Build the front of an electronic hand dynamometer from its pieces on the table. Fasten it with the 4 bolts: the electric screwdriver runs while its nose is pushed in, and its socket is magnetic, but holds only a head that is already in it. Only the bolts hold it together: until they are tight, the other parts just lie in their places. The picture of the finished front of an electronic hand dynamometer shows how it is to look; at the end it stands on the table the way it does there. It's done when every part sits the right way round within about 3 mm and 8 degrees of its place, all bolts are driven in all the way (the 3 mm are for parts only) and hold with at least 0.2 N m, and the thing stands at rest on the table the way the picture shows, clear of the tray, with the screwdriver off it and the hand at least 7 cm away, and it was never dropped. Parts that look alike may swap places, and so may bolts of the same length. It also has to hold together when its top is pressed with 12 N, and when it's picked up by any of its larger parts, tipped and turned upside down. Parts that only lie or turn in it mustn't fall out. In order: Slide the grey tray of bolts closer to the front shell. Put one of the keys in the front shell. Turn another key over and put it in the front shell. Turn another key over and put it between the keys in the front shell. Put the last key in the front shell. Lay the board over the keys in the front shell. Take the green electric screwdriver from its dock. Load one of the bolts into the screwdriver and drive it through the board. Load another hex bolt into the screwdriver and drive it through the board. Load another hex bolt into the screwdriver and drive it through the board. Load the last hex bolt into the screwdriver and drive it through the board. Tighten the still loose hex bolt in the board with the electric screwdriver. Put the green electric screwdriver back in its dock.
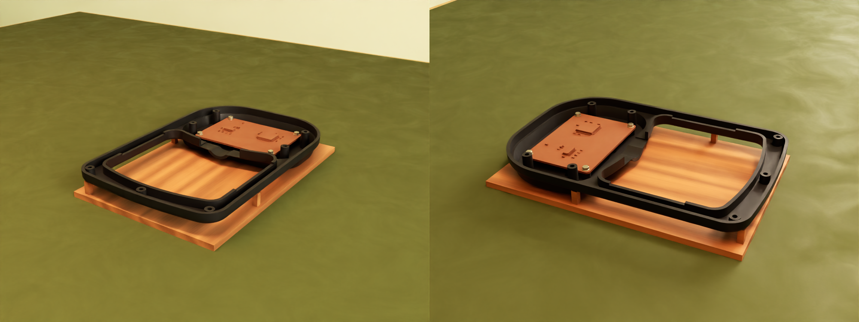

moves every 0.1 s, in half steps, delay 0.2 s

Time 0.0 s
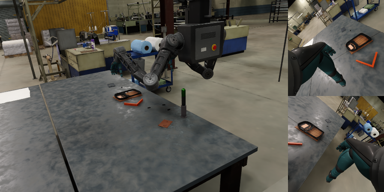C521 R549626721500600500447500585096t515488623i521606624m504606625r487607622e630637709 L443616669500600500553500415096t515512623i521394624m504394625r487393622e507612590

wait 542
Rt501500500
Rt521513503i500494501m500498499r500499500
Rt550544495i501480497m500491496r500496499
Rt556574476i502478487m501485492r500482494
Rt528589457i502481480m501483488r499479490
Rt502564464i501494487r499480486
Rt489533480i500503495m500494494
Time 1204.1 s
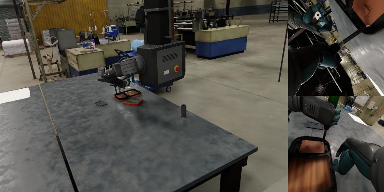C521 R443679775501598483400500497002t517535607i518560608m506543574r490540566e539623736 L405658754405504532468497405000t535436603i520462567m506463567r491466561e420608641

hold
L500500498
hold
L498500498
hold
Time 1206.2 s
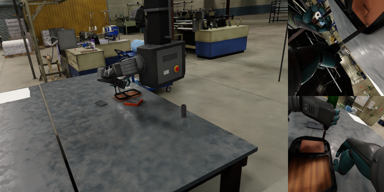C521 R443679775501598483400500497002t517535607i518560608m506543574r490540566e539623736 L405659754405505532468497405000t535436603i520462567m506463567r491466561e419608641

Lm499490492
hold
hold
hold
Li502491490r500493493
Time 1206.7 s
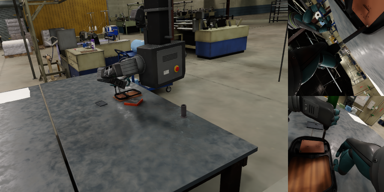C521 R443679775501598483400500497002t517535607i518560608m506543574r490540566e539623736 L405659754405505532468497405000t535436603i520462568m505463567r490466561e419608641

Lm500490492
hold
hold
hold
Li501491489
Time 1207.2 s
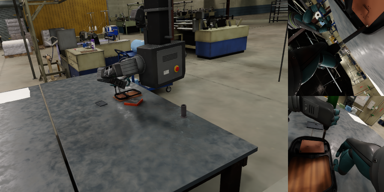C521 R443679775501598483400500497002t517535607i518560608m506543574r490540566e539623736 L405659754405505532468497405000t535436603i520462568m505463567r491466561e419608641

hold
hold
hold
hold
Lm500490492
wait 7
Lr499493493
Li500491489
hold
hold
Li501491489
hold
hold
hold
Lm500491491
hold
hold
hold
hold
hold
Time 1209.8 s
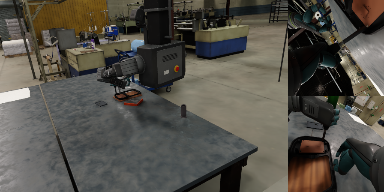C521 R443679775501598483400500497002t517535607i518560608m506543574r490540566e539623736 L405659754405505532468497405000t535436603i520462567m506463567r490466561e419608641

hold
Lm500490492
Li502491489
hold
hold
hold
hold
Li501491489
hold
hold
hold
hold
L500498502
hold
hold
hold
hold
hold
hold
Li500491489
hold
hold
hold
hold
hold
Li501491489
hold
hold
hold
hold
hold
hold
Li502491489r500492494
hold
hold
Lm500490492
hold
hold
Lr499493493
hold
Li501491490
hold
hold
hold
Lm499490492
Li500491489
hold
hold
hold
hold
Li501491489
Lm500490492
hold
hold
hold
hold
hold
Li502491489
hold
Lm500490492
hold
hold
hold
Li501491489
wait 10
Li500491489
hold
hold
hold
Li501491489
Lm501491491
hold
hold
hold
Lm500490492
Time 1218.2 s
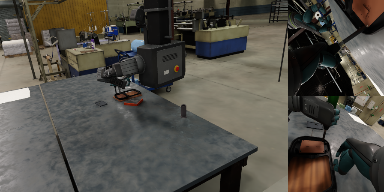C521 R443679775501598483400500497002t517535607i518560608m506543574r490540566e539623736 L405659754405505532468497405000t535436603i520462568m505463567r491466561e420608641

hold
Lm499490492
hold
hold
hold
Li502491489
hold
hold
hold
hold
hold
Li501491489
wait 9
Li500491489
hold
hold
Lm500490492
hold
hold
Li501491489
hold
hold
hold
hold
hold
hold
Li502491489
hold
hold
hold
hold
hold
L500500500
L500502500
L500504502i501491490e504496506
L500504502
L500506502
L500508500
L502510500
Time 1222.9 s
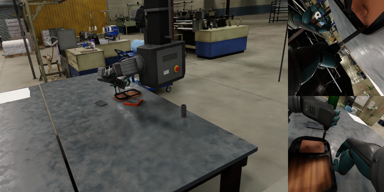C521 R443679775501598483400500497002t517535607i518560608m506543574r490540566e539623736 L405659754405505532468497405000t535436603i520462568m505463567r491466561e420607642

L502510498
hold
L502508498
hold
hold
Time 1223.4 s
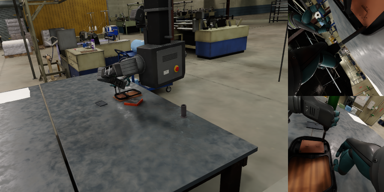C521 R442679775500598483400500497002t517535607i518560608m506543574r490540566e539623736 L404660754405506532468497405000t535436603i520462568m505463567r491466561e420608641

Li501491489
hold
hold
hold
hold
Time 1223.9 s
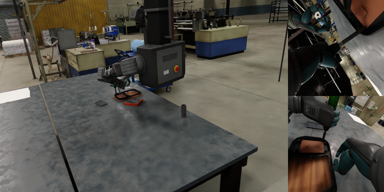C521 R442679775500598483400500497002t517535607i518560608m506543574r490540566e539623736 L404660754405506532468497405000t535436603i520462567m505463567r491466561e420608641

hold
hold
hold
hold
hold
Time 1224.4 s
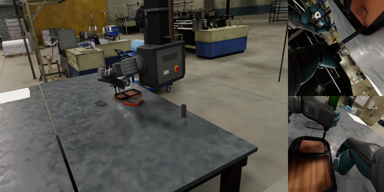C521 R443679775500598483400500497002t517535607i518560608m506543574r490540566e539623736 L404660754405506532468497405000t535436603i520462567m505463567r491466561e420608641

hold
Li501491490
hold
hold
hold
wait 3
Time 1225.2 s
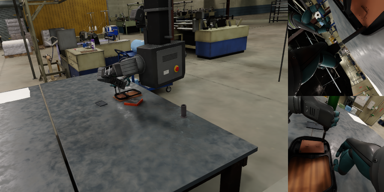C521 R443679775500598483400500497002t517535607i518560608m506543574r490540566e539623736 L404660754405506532468497405000t535436603i520462568m505463567r491466561e420608641

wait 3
L502510498
hold
L504510498
hold
L504510498m501491492
hold
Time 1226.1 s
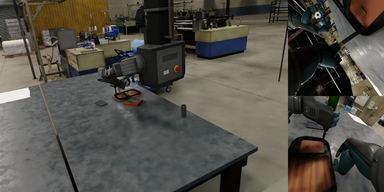C521 R442679775500598483400500497002t517535607i518560608m506543574r490540566e539623736 L404661754405506532468497405000t535436603i520462568m505463567r491466561e420608641

hold
hold
hold
hold
L504510498m500490492
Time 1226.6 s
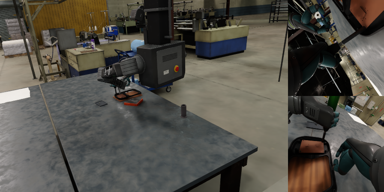C521 R442679775500598483400500497002t517535607i518560608m506543574r490540566e539623736 L404661754405506532468497405000t535436603i520462568m506463567r491466561e420608641

hold
hold
hold
Lm499491492
hold
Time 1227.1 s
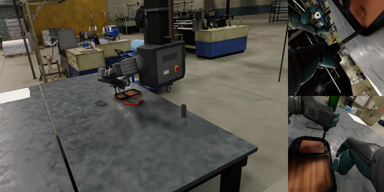C521 R442679775500598483400500497002t517535607i518560608m506543574r490540566e539623736 L404661754405506532468497405000t535436603i520462568m506463567r491466561e420608642

hold
hold
hold
hold
Lm500490492
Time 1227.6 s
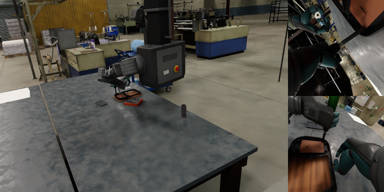C521 R442679775500598483400500497002t517535607i518560608m506543574r490540566e539623736 L404661754405506532468497405000t535436603i520462567m505463567r491466561e420608642

hold
Le517630437
L502508498
L494510492
Lr500492494
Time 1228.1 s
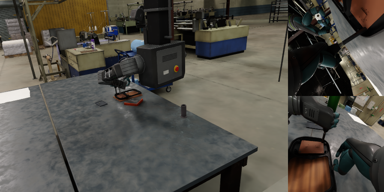C521 R442679775500599483400500497002t517535607i518560608m506543574r490540566e539623736 L406661755406506533467497406000t535436603i520463568m505463567r490466561e421613640

L496500498m500490493
L498500496
L498500496500500502500
L492502498498500498500
L478510503493500486500
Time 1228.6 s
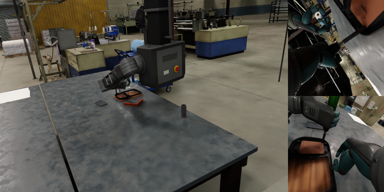C521 R443679775500598483400500497002t517535607i518560608m506543574r490540566e539623736 L405660754405507531468498405000t535436603i520462568m505463567r491466561e422624634

L468516506489500475500
L464520508489502469500
L466520508489502469500
L470518507489502473500
L476514505491500480500
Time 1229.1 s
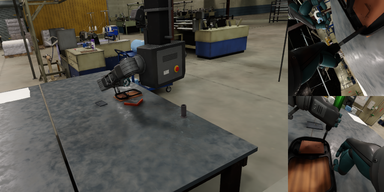C521 R443679775501599483400500497002t517535607i518560608m506543574r490540566e539623736 L399664756408526530468498405000t535436603i520462568m505463567r491466561e421623633

L484504501495500488500r499493493
L494494500
L500484498500502504500
L508476498502502510500
L518466497505500516500
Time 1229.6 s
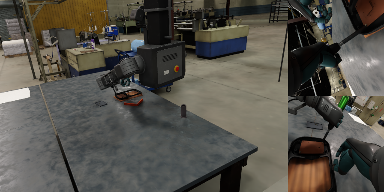C521 R443679775501598483400500497002t517535607i518560608m506543574r490540566e539623736 L395666757412539529468498405000t535436603i520462568m505463567r491466561e420620634

L524462495509500522500e494498496
L528466491509500526500i501491489
L526470491509500526500
L524480493507500522500
L518486495505500518500
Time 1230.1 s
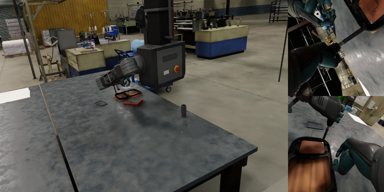C521 R443679775501598483400500497002t517535607i518560608m506543574r490540566e539623736 L401657755407520531468497405000t535436603i520462568m505463567r491466561e418620633

L510492496
L504496500
hold
hold
hold
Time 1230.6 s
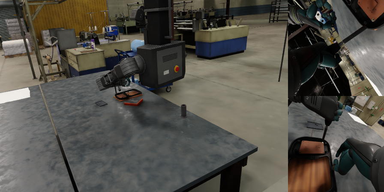C521 R443679775501598483400500497002t517535607i518560608m506543574r490540566e539623736 L404654754405508531468497405000t535436603i520462567m505463567r491466561e419621633

hold
hold
hold
hold
hold
hold
hold
hold
hold
hold
hold
hold
hold
hold
hold
hold
hold
hold
Lr499493493
hold
hold
L500498500m501491492
hold
hold
hold
Lm500491492
hold
Lm499491492
hold
hold
hold
hold
hold
hold
hold
hold
hold
hold
hold
hold
Lr500492494
hold
hold
hold
hold
Li501492489
hold
Lm500490492r499493493
hold
hold
hold
hold
hold
hold
hold
hold
hold
hold
hold
hold
hold
Li501491489
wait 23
Lm500490493
hold
hold
hold
hold
hold
hold
hold
hold
Lm500491492
hold
hold
hold
hold
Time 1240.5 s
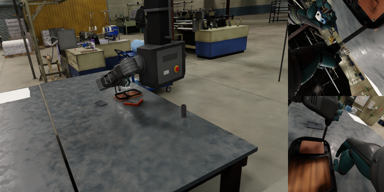C521 R443679775501598483400500497002t517535607i518560608m506543574r490540566e539623736 L404654754405508531468497405000t535436603i520462567m506463567r491466561e419621633

hold
hold
hold
Li501491490
hold
hold
hold
hold
hold
hold
hold
hold
hold
hold
hold
hold
hold
hold
hold
Li501491489
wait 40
Lm499491492
hold
hold
hold
hold
hold
Lm500491492
hold
hold
hold
hold
hold
hold
L500496500m501490492
L498480500
L498458500
L498436502
L498422500e478466497
L498408500
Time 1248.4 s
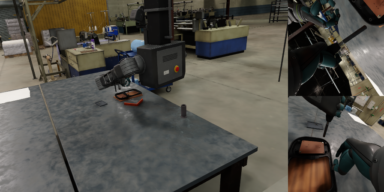C521 R443679775501598483400500497002t517535607i518560608m506543574r490540566e539623736 L404648754405508532468497405000t535436603i520462567m506463567r491466561e418620632

L498404500
L496402500m499491492e478456499
L500404500
L502412500
L502422500
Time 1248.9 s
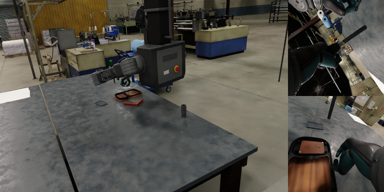C521 R443679775501598483400500497002t517535607i518560608m506543574r490540566e539623736 L403625754406508532468497405000t535436603i520462567m505463567r491466561e412610631

L502442500e494470504
L502458500
L500480500
R500500500
Lm500490492
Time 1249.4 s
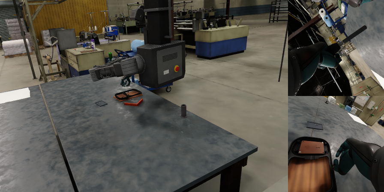C521 R443679775500598483400500497002t517535607i518560608m506543574r490540566e539623736 L404609754405508531468497405000t535436603i520462567m505463567r491466561e410602632

hold
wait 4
B500500502
B500500510
B500500523
L498498500 B500500539
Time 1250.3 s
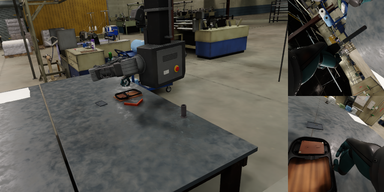C521 R442679775501598483400500496002t517535607i518560608m506543574r490540566e539623736 L403609753405508531469497405000t535436603i520462567m505463567r491466561e409602632

B500500552
B500500563
B500500570
B500500575
B500500576
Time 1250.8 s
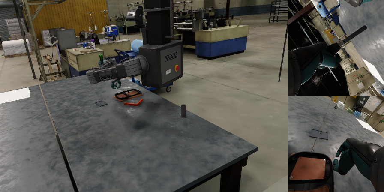C521 R417679758504598483402500479002t517535607i518560608m506543574r490540566e522623737 L382609730401508514485497401000t535436603i520462567m505463567r491466561e409602614

B500500574
B500500568
B500500559
B500500548
B500500535
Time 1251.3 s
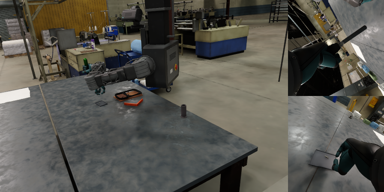C521 R384679724508598485411500454002t517535607i518560608m506543574r490540566e491623731 L358609689401508488511497401000t535436603i520462567m505463567r491466561e415602583

B500500520
hold
hold
hold
hold
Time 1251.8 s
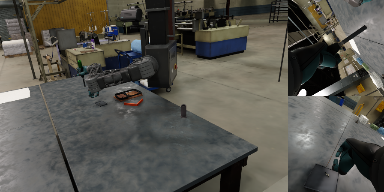C521 R376679711509599485415500447002t517535607i518560608m506543574r490540566e479623727 L353609674402508480520497402000t535436603i520462567m505463567r491466561e419602571

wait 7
Lm501490493
hold
hold
hold
hold
Lm499490492
hold
hold
hold
hold
hold
Lm500491492
hold
hold
hold
hold
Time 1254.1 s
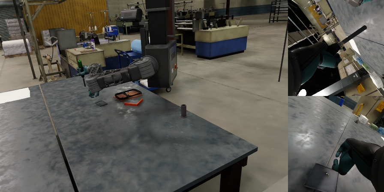C521 R376679712509598485415500447002t517535607i518560608m506543574r490540566e479623727 L353609674402508479520497402000t535436603i520462567m505463567r491466561e419602572

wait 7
R502502504498506500500
R504504508496514500500
R507508512494522498500
R511510515494528498500
R511512519494532500500
R511512519492532500500
R511512519490534500500
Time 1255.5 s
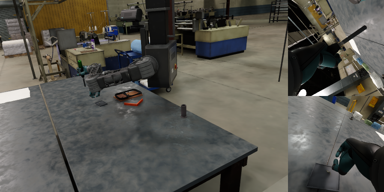C521 R377680714508598481408499460002t517535607i518560608m506543574r490540566e484625730 L353609674402508479520497402000t535436603i520462567m505463567r491466561e419602572

R513510519492534500500
R513512517492534498500
R511512515492534498500
R509512514492534498500
R507512512492532500500
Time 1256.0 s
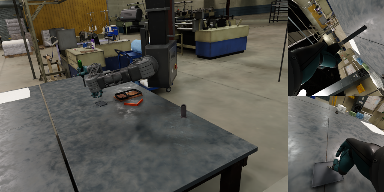C521 R381683718502596472401498489002t517535607i518560608m506543574r490540566e493630735 L353609674402508480520497402000t535436603i520462567m505463567r491466561e419602572

R509518512492528500500
R511526513494520500500
R508532510498510500500
R502532504500504500500
R498522500
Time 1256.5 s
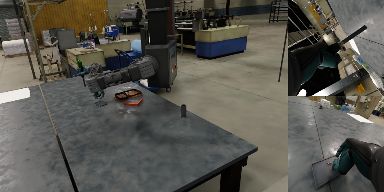C521 R383688721495594466401500516002t517535607i518560608m506543574r490540566e500633736 L353609674402508479520497402000t535436603i520462567m505463567r491466561e419602572

hold
R500500500
hold
hold
hold
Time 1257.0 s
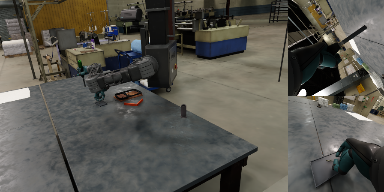C521 R383692722494594466402500517002t517535607i518560608m506543574r490540566e500635735 L353609674403508479520497402000t535436603i520462567m505463567r491466561e419602572

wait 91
R498502498500502500500
R498506496500504500500
R496508492500504500500
R496508492500506500500
R496508492500506500500e498498500
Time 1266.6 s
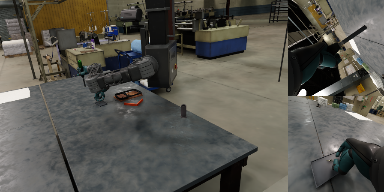C521 R383693721493594466402500519002t517535607i518560608m506543574r490540566e500635735 L353609674402508479520497402000t535436603i520462567m505463567r491466561e419602572

R498508494500504500500
R498508496500504500500
R498510496
R498512498
R498510500 Lr500492494
